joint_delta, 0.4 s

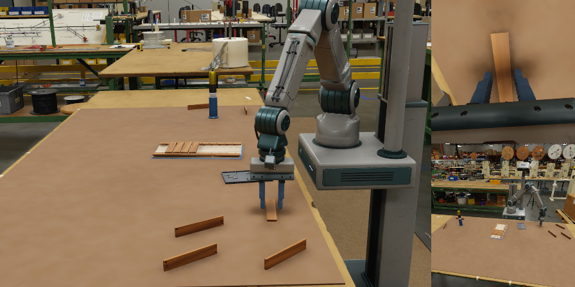R joints -61 37 -5 106 6 38 -33, 332 421 22, 0 0 -100, 100 -9 0, 35. Torso joints 431. Base. Camera 481 1630 547, 0 -96 -28, -100 1 -2

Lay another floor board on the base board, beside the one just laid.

R501506501500500494500507
